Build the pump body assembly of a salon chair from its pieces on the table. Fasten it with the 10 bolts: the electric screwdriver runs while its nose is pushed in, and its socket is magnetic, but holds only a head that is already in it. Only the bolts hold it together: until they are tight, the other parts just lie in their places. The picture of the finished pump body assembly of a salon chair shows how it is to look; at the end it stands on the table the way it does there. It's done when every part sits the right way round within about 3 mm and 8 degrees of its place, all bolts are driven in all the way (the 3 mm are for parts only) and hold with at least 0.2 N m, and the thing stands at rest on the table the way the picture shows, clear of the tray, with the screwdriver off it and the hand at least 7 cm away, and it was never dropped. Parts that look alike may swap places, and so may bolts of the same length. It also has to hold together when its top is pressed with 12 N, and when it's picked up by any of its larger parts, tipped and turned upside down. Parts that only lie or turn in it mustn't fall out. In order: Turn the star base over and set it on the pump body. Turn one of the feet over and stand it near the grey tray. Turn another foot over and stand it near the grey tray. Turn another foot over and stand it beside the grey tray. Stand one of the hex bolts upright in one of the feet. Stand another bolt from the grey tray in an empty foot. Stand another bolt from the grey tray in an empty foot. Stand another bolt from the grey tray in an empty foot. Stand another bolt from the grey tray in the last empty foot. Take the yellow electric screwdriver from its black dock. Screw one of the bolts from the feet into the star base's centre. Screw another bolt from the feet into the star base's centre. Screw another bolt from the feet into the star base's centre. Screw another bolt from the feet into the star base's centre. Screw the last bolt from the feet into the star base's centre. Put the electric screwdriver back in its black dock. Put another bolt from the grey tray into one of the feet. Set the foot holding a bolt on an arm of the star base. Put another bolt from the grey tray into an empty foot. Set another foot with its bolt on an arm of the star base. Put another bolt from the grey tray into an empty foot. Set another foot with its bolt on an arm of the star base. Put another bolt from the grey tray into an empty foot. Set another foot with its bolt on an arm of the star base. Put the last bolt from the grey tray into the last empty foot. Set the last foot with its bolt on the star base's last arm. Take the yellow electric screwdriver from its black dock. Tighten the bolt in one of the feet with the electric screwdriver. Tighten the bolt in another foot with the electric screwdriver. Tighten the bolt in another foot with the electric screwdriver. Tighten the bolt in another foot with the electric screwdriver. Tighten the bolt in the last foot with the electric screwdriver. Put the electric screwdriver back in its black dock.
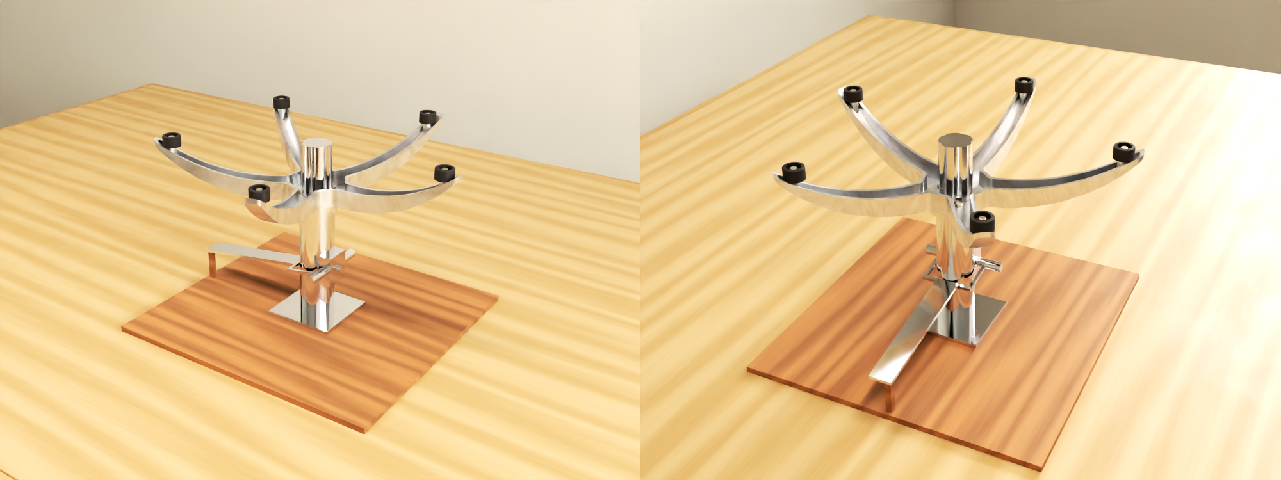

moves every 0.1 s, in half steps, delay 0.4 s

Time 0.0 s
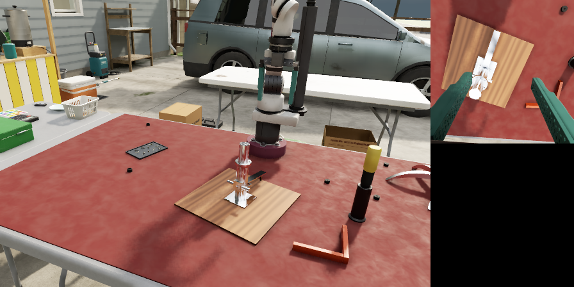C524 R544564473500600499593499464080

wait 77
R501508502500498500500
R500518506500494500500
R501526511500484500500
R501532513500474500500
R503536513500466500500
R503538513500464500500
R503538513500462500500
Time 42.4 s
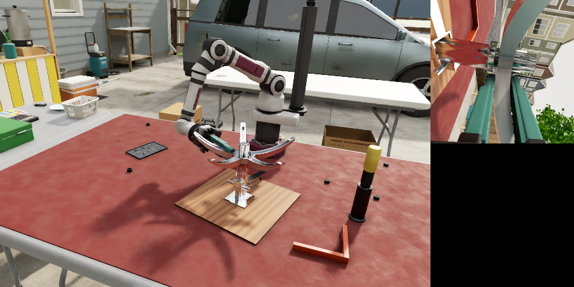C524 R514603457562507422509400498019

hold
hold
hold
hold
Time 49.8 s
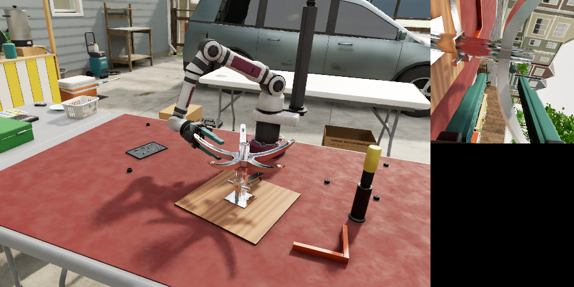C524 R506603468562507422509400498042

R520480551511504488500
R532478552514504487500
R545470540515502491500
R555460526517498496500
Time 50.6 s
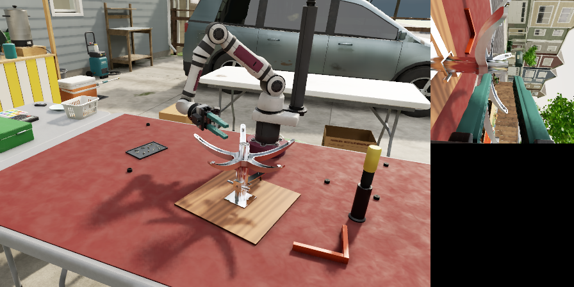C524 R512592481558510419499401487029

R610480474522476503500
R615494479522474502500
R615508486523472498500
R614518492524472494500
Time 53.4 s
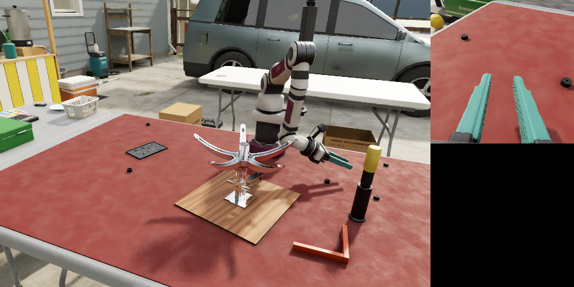C524 R624627495591541501498506400029

R504494437489514501500
R502494453492512500500
R503498464494508499500
R503502472496506499500
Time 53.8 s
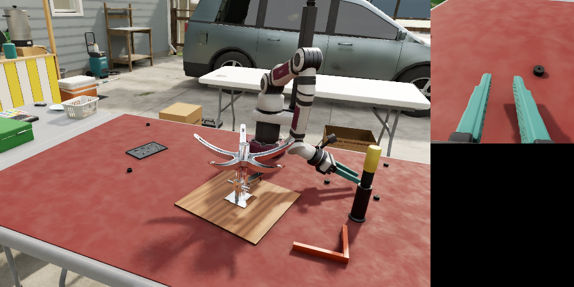C524 R627633480589544487482507402029

R501506480
R501510490498504501500
R499510498
hold
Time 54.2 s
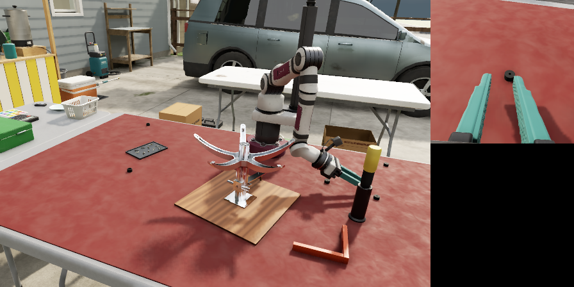C524 R628632469587544478475502403029

hold
hold
hold
hold
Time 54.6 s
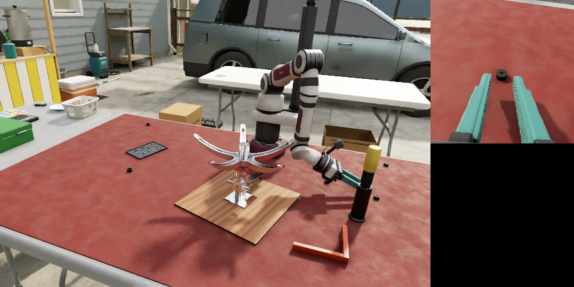C524 R628633467587543475473500404029

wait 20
R504500499
R511500497
R520502495
R531504491
R537506491
R531508491
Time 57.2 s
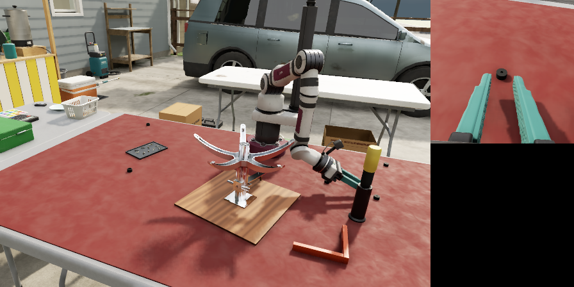C524 R628633467587544475473500404029

R520512495
R509516498
R502518499
R500516500
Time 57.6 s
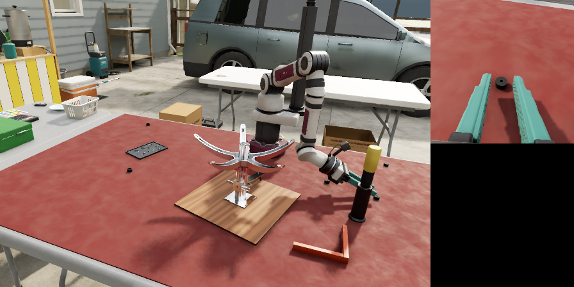C524 R634634465587544475473500404029

R500510500
R500506500
R500504500500500500485
hold
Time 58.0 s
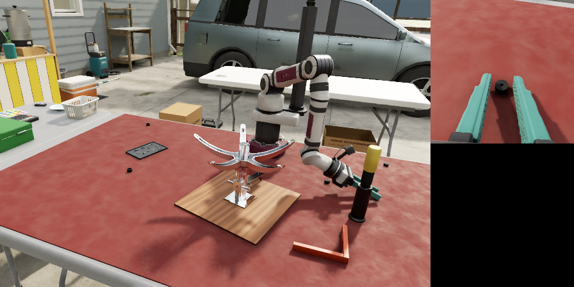C524 R637637464587544475473500404029

hold
hold
hold
hold
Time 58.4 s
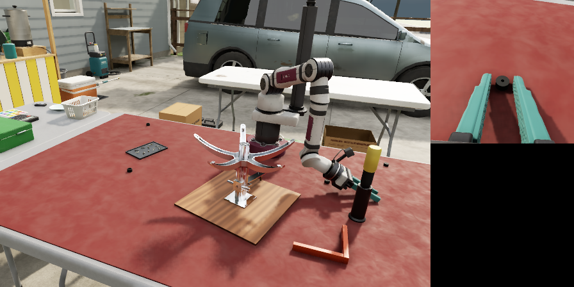C524 R637639464587543475473500404029

R500500500500500500494
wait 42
R500496500
R500486500
R499474506504500499500
R496464516510500501500
R493458529518502501500
R489458545526504502500
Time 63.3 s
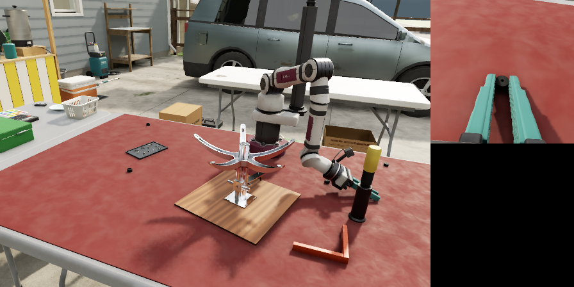C524 R637639464587543475473500404018

R482460555534504503500
R477460558539504502500
R474460553539506502500
R470460544539508502500
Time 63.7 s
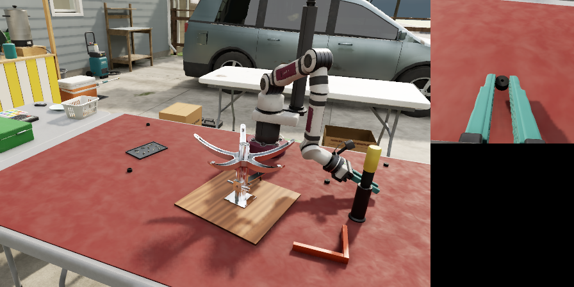C524 R636632467586546477471506404018

R463458534539510502500
R455456522539514502500
R448456512536516503500
R442456502534518504500
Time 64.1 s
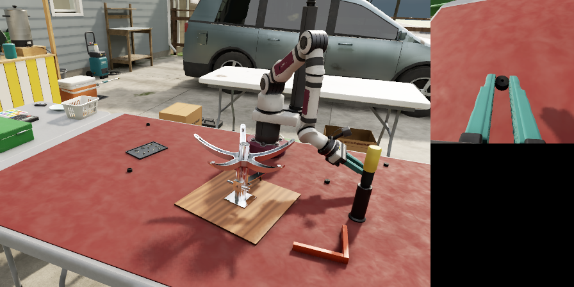C524 R632624477585551485468526409018

R435458498534518504500
R427462496533520506500
R422466497533522508500
R421470501533524508500
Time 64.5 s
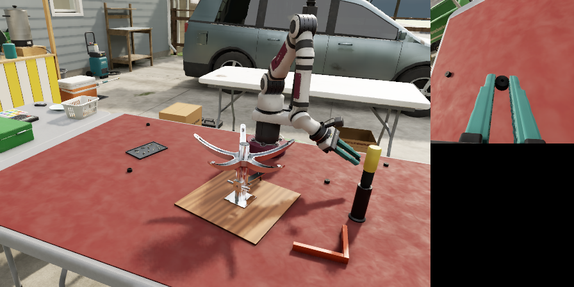C524 R624615483583555491459549423018

R422476507531524508500
R422482513531522510500
R423486518532522510500
R422488524532522510500
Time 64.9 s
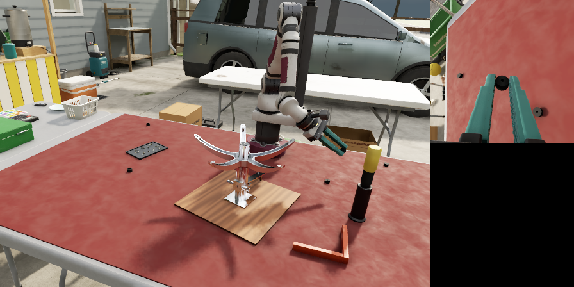C524 R608605483579561493446564445018

R421494527532522512500
R422498532531522514500
R421502536531520514500
R420506540533520515500
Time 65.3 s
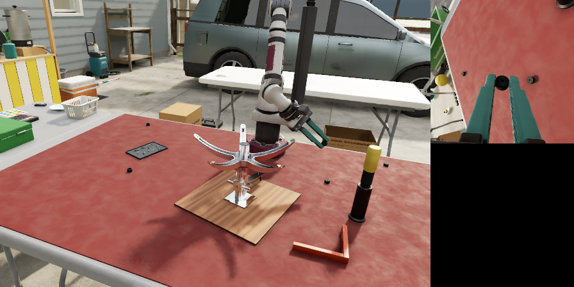C524 R592601486575566494436570470018

R419510543533518515500
R415512549533518517500
R411516552534516519500
R406518555534512521500
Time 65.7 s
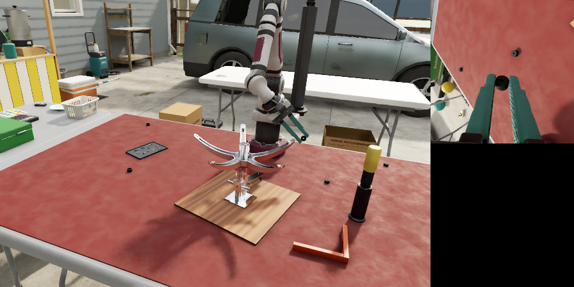C524 R576599492569573497427569496018

R401522556534510521500
R399524555530506522500
R396526552528502521500
R393526549523498522500
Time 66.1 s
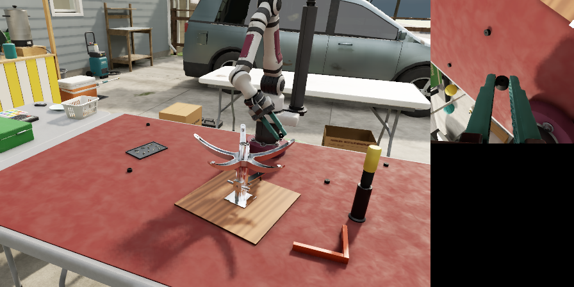C524 R562601500563578504423561518018

R392528545519492521500
R389530538515488522500
R387532531511484521500
R386534525509482521500
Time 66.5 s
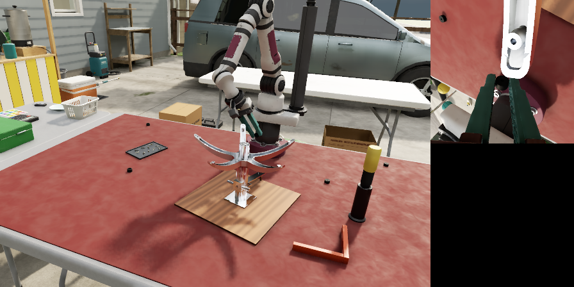C524 R542606511553583517418545535018

R385534521507478520500
R386534519505476520500
R385536516503474519500
R384538512503474519500
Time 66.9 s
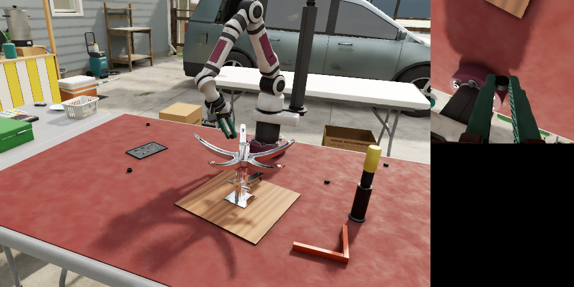C524 R517612520539587530410528535018

R386538510501472519500
R388538509502470517500
R399536507502472515500
R417532504503476513500
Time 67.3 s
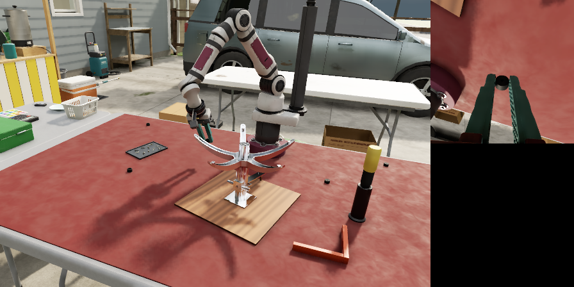C524 R494619524523589538404516521018

R433530504501480511500
R450530502502484509500
R467528502500490506500
R483526502
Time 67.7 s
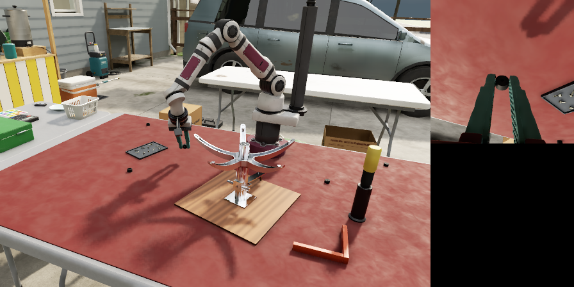C524 R474626526509590542400507505018

R494520500500498502500
hold
R498502500
hold
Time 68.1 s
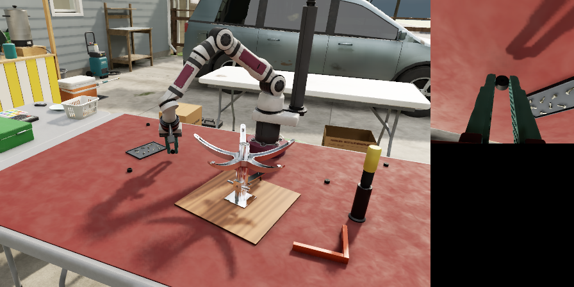C524 R462633527498590544400501492018

hold
hold
hold
hold
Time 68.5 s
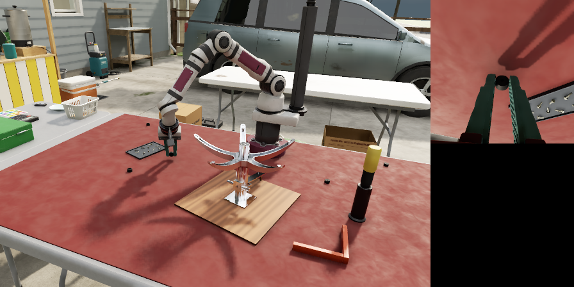C524 R461636527496590544400500492018

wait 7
R500504500
R500510500
R500514500
R500514500
R500510500
R500508500500500502514
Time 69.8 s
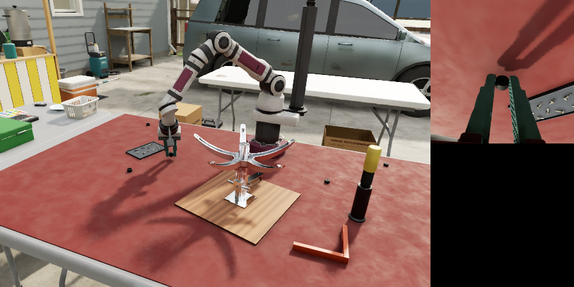C524 R461636527496590544400500492018

R500504500500500502508
hold
hold
hold
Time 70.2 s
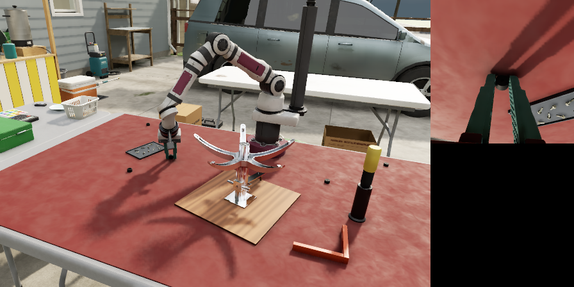C524 R461639527496590544400500492018

R500498500494500499500
R500496500486500499500
R502496500476500498500
R501496502468500496500
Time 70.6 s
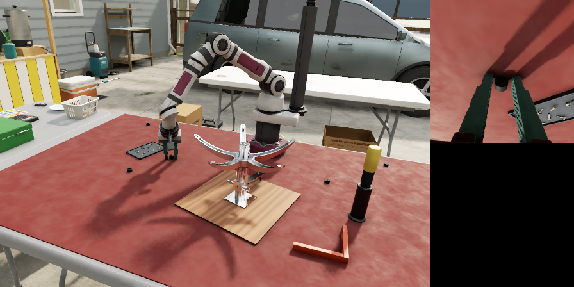C524 R461639527496590544400499492026

R500496502462500497500
R500496502462500497500
R500498502462500497500
R500498502462500497500
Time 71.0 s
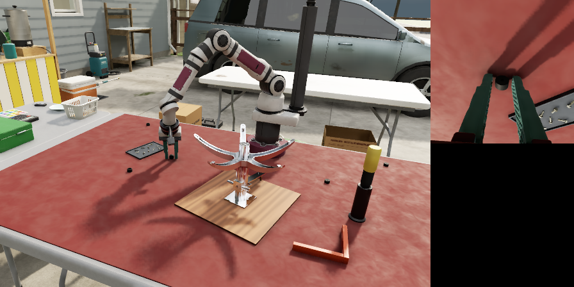C524 R461639527497595532400499492026

R500500502462500497500
R500500502462500497500
R500500502462500497500
R500500500462500497500
